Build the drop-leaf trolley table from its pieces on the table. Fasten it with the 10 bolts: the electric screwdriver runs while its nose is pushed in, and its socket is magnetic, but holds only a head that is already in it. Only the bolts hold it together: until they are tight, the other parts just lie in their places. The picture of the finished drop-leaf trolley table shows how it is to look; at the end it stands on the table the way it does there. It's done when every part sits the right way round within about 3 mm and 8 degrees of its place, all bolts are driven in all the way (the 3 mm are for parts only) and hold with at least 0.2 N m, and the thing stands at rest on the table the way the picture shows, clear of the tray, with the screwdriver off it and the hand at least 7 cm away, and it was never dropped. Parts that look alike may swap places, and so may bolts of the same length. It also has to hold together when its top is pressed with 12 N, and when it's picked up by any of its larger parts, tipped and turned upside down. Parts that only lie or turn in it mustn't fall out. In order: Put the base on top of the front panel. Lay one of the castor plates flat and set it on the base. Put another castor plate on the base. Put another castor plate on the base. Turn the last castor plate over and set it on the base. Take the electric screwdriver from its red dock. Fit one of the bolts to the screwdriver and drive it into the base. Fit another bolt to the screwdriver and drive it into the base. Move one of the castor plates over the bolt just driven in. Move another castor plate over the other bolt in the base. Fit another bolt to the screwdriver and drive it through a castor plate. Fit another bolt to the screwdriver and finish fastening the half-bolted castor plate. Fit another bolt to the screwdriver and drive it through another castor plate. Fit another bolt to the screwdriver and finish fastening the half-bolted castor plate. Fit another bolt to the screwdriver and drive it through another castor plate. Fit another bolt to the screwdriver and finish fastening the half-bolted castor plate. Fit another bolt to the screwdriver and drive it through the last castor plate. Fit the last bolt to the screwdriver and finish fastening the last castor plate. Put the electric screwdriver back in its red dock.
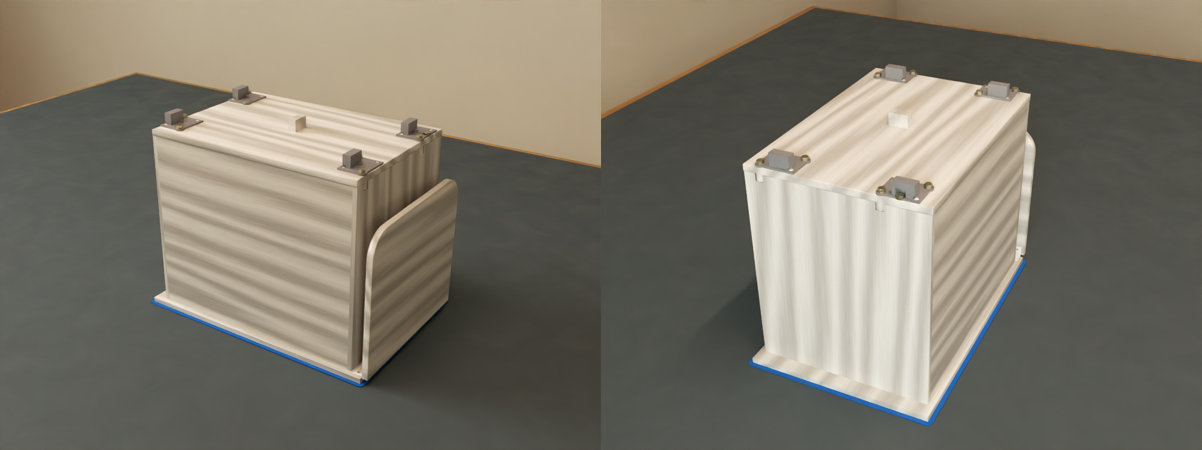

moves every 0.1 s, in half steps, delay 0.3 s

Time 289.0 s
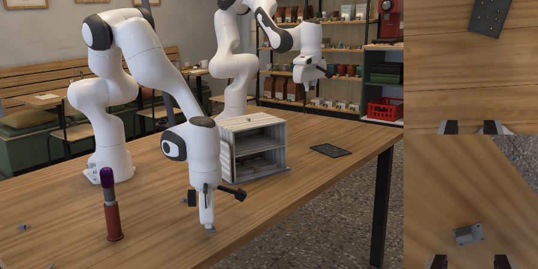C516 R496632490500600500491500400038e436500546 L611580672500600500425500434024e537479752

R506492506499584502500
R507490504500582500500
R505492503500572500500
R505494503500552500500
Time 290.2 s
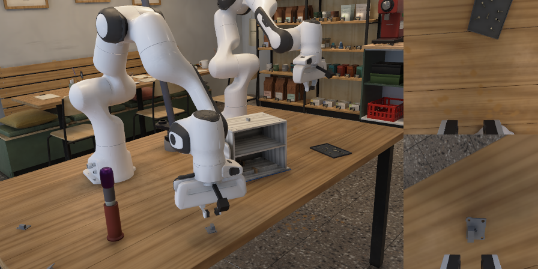C516 R498629491500600500406500467020e444498555 L611580672500600500425500434024e537479752

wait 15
R500506500500502500500
R501514498500504500500
R502526501500506500500
R503534502500506500500
R502536501500506500500
R500530500
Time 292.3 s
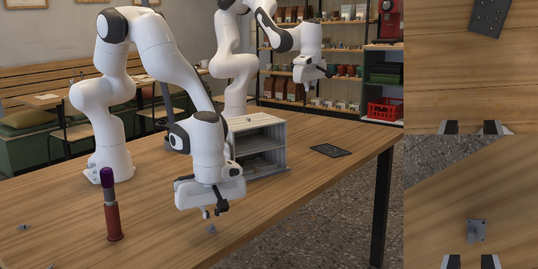C516 R499630491500600500405500468020e445498555 L611580672500600500425500434024e537479752

R500518500
hold
hold
R500500500500500500480
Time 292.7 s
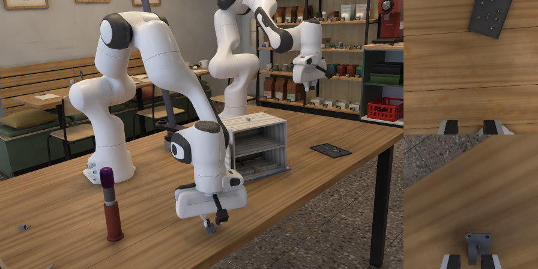C516 R499637491500600500404500472020e448503552 L611580672500600500425500434024e537479752

hold
hold
hold
hold
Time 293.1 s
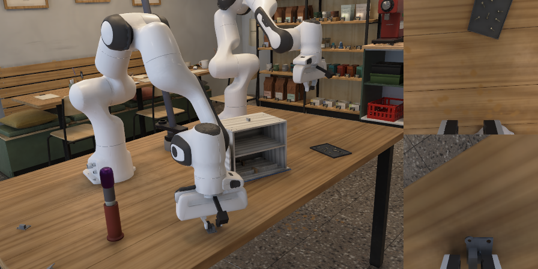C516 R499638491500600500404500472019e448503552 L611580672500600500425500434024e537479752

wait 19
R500492500
R500480500
R500456507500498500500
R500434523
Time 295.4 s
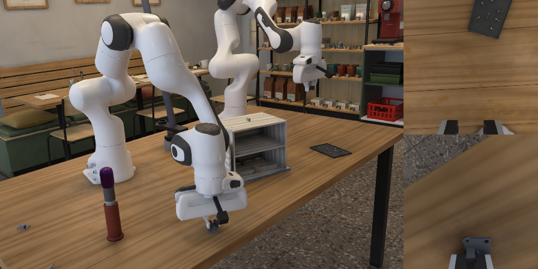C516 R499638491500600500404500472007e448503552 L611580672500600500425500434024e537479752

R504426549500498500500
R506432573500496500500
R506438587
R505438589502496501500
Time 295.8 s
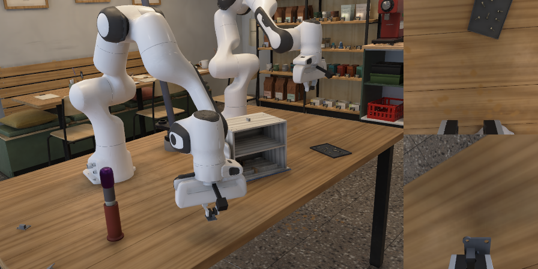C516 R499627495500600500404500471007e445497556 L611580672500600500425500434024e537479752

R504438591502496501500
R505438589502496501500
R505438589502496501500
R506438587502494501500
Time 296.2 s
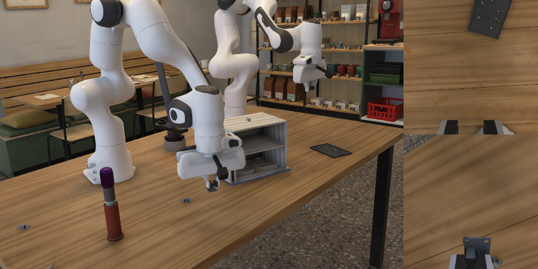C516 R500614513500600500405500468007e437486569 L611580672500600500425500434024e537479752

R507438586
R509438587502496501500
R514442587502496501500
R515446588502494501500
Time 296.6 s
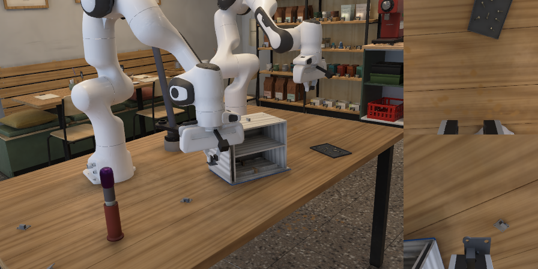C516 R501601531500600500406500465007e426478582 L611580672500600500425500434024e537479752

R514452590
R514454594502496501500
R512458598502494501500
R508462600502494501500
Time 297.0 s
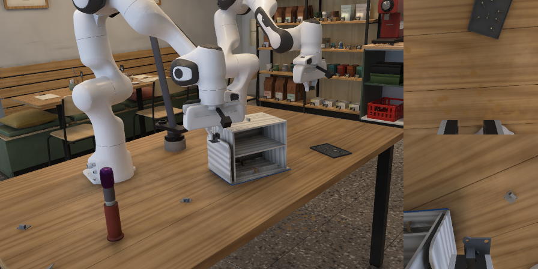C516 R504589550500600500407500462007e415475592 L611580672500600500425500434024e537479752

R508470605502494501500
R510474606
R510480606500496500500
R509486603501494498500
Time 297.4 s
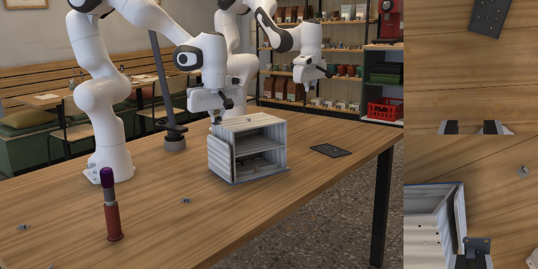C516 R506581570500600500409500460007e406474599 L611580672500600500425500434024e537479752

R505506586
R501526561502496501500
R500536532
R502534513
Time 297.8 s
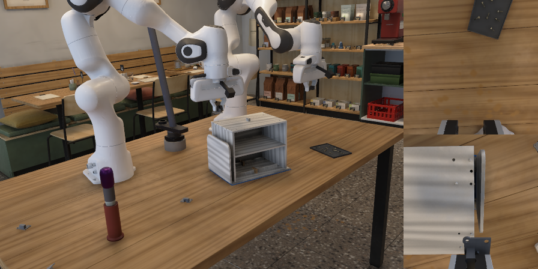C516 R508577592500600499410500456007e401474603 L611580672500600500425500434024e537479752

R501522503
hold
hold
hold
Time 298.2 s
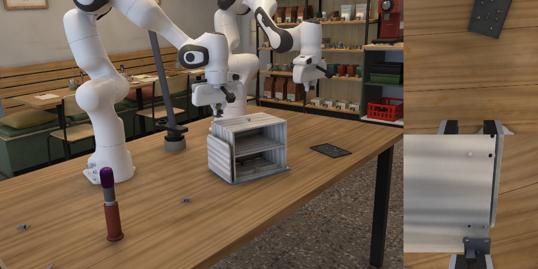C516 R508584598499600500411499455007e405474603 L611580672500600500425500434024e537479752

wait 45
R498506499
R497516498
R497520498
R498516499
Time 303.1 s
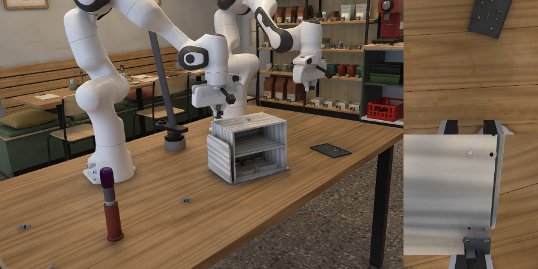C516 R508584598499600500411500455007e405474603 L611580672500600500425500434024e537479752

R500510500
R500508500
R500506500
hold
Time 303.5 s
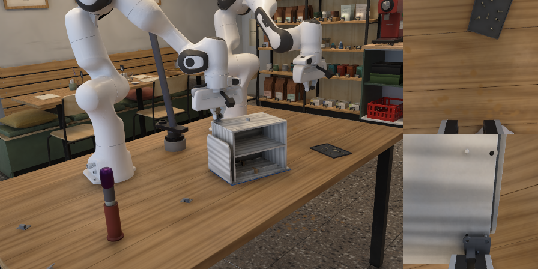C516 R508587598500600500411500455007e407474603 L611580672500600500425500434024e537479752

R500502500
hold
hold
hold
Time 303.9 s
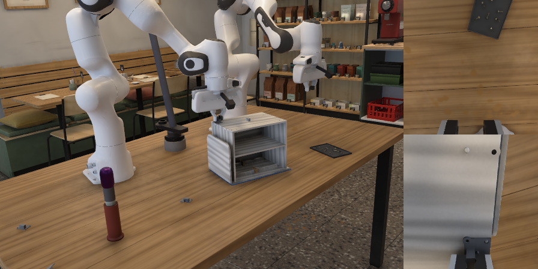C516 R508589598499600500411499455007e408474602 L611580672500600500425500434024e537479752

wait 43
R500502500500500500514
R500502500500500500511
hold
hold
R501496498
R501484498
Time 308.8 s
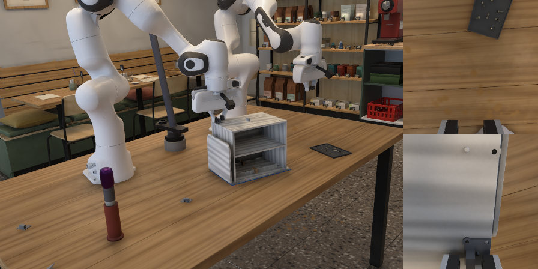C516 R508589598499600500411499455021e408474602 L611580672500600500425500434024e537479752

R499472495
R492464486500498500500
R486466473500496500505
R476478454500494500500
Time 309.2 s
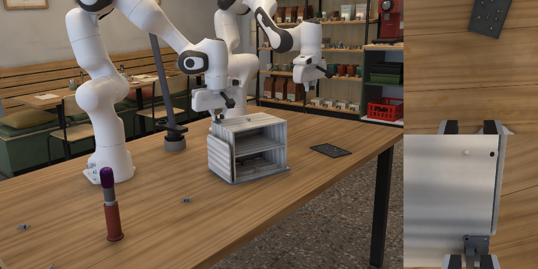C516 R508587598500600500411500455018e407474603 L611580672500600500425500434024e537479752

R469492435500492500500
R462502419500488500497
R459510413500484500500
R456522409500480500500
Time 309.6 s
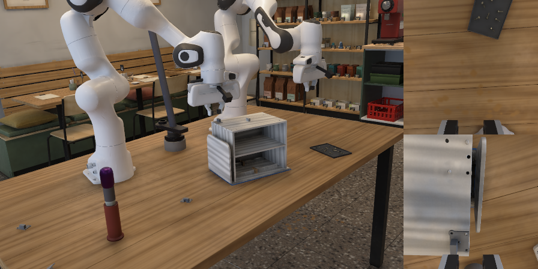C516 R504581590500600500412500452023e400475604 L611580672500600500425500434024e537479752

R455532411499476502500
R459544413499474502500
R463556418499472502500
R462568422497470501500
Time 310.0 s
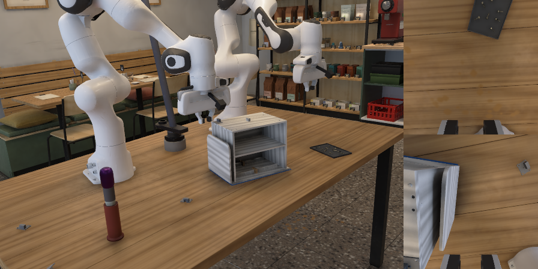C516 R495584572500600501420501440020e396475603 L611580672500600500425500434024e537479752

R467572427498466499500
R468576432498466499500
R470580436498466499500
R471586439498466499500
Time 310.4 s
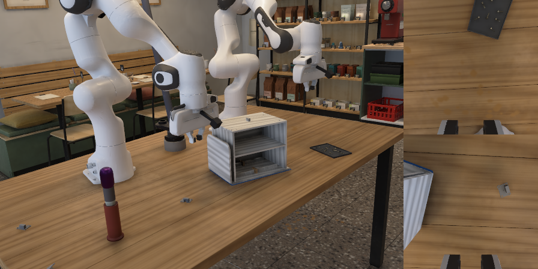C516 R487596555500600501435500424020e402474597 L611580672500600500425500434024e537479752

R475586444497468501500
R482586457497476501500
R490576471498484499500
R494558483
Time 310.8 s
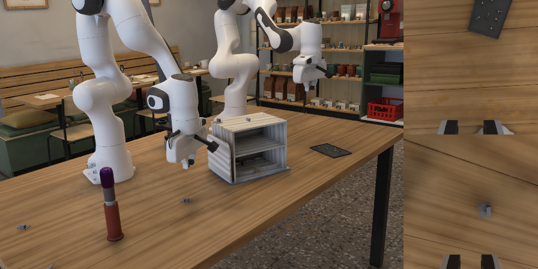C516 R480613541500600501457501410020e417476587 L611580672500600500425500434024e537479752

R498534492
R501516498
hold
hold
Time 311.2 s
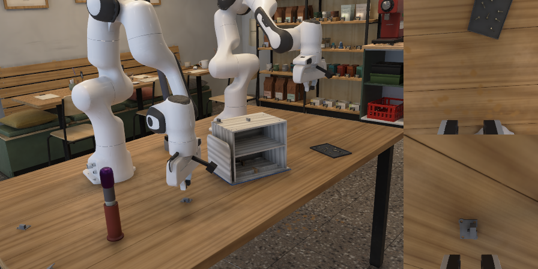C516 R478627535500600501466501406020e432482577 L611580672500600500425500434024e537479752

hold
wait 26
R500506500
R498516499
R497528498
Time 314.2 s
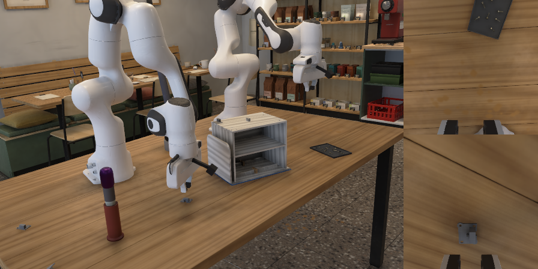C516 R478628535500600500466500406020e434483575 L611580672500600500425500434024e537479752

R497536498
R497536498500498500500
R497528498
R499518497
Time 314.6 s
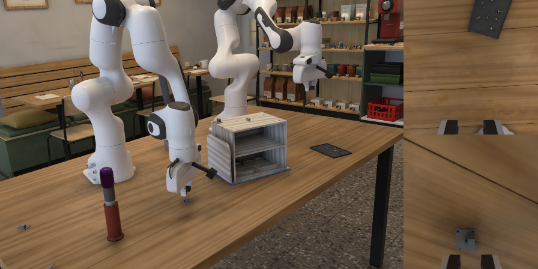C516 R478632535500600500466500406020e437485573 L611580672500600500425500434024e537479752

hold
hold
hold
R500500500500500500480
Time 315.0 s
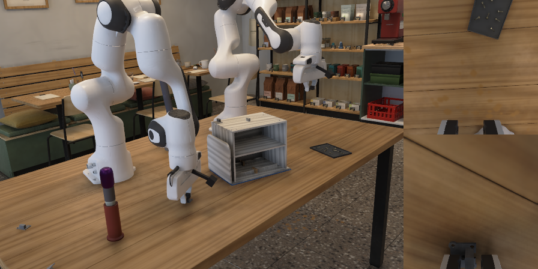C516 R477638535500600500467500406020e441489569 L611580672500600500425500434024e537479752

hold
hold
R500500500
hold
hold
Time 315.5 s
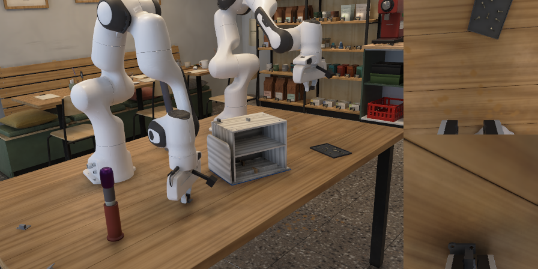C516 R477638535500600500467500406008e441489569 L611580672500600500425500434024e537479752

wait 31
R500498500
R498486499
R499470502500498500500
R505446512500492500500
R510430529499482502500
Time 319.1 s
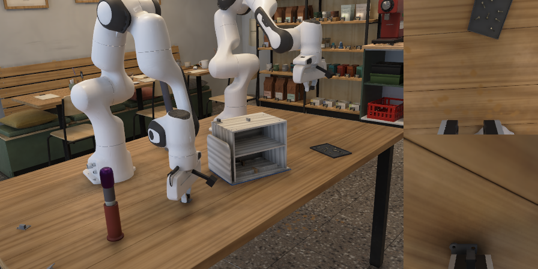C516 R477637535500600500467500406007e441489569 L611580672500600500425500434024e537479752

R518422548499466502500
R521424566502456501500
R525424575502452501500
R525426580502450501500
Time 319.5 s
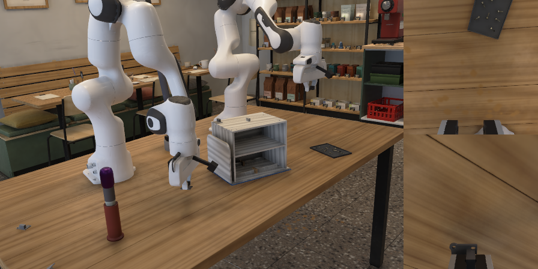C516 R479625539500600499476499403007e433482577 L611580672500600500425500434024e537479752

R525426580502450501500
R525426580502450501500
R527426576502450501500
R530426576502448501500
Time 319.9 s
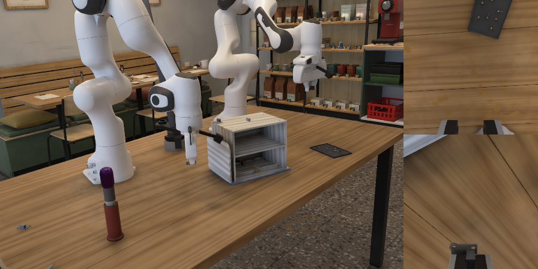C516 R484610554500600499511499401007e416475589 L611580672500600500425500434024e537479752

R535428574502446501500
R542432574502444501500
R553440575502440501500
R564446580500436500500
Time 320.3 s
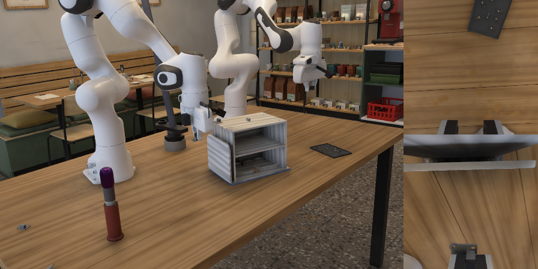C516 R490594570500600500547500412007e400474598 L611580672500600500425500434024e537479752

R571458581500434500500
R573466578502432501500
R576474573503432499500
R579480567501432498500
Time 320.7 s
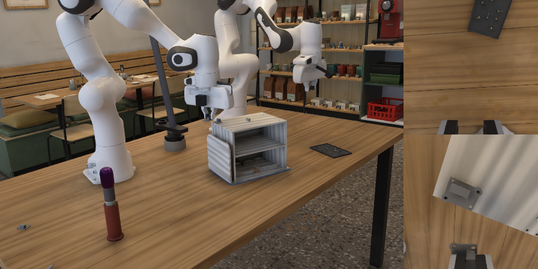C516 R502582586500600499581500441007e396474598 L611580672500600500425500434024e537479752

R584490561501432498500
R592496557501434498500
R591500554500436500500
R584506550501440498500
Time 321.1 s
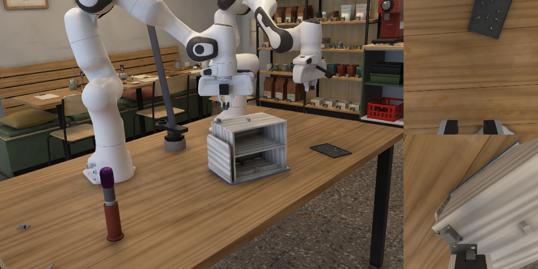C516 R518577601499600500599500489007e408474597 L611580672500600500425500434024e537479752

R567520540501452498500
R548532526501468498500
R527536514501484498500
R512532503
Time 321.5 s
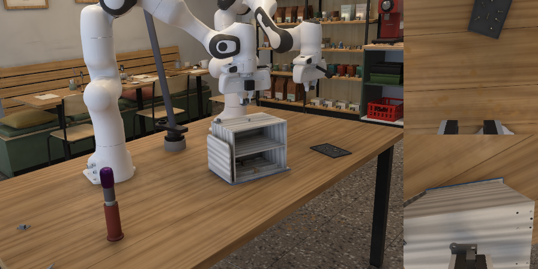C516 R536577612499600500594501535007e426477599 L611580672500600500425500434024e537479752

R504520498
hold
hold
hold
